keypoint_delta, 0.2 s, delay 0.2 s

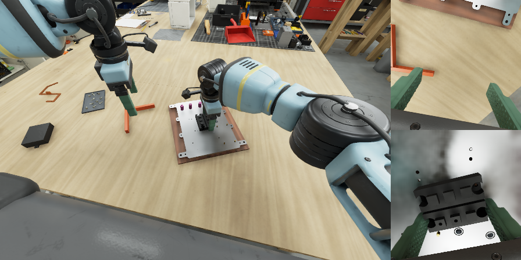R 52 447 401, 0 100 1, -22 -1 97, 78. L -180 277 327, 0 100 0, 23 0 -97, 90. Base. Head 12 52. Camera 480, 0 79 61, 100 0 0

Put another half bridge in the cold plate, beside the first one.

R501500500502501488496501513 L500500500 B500500500 E499500
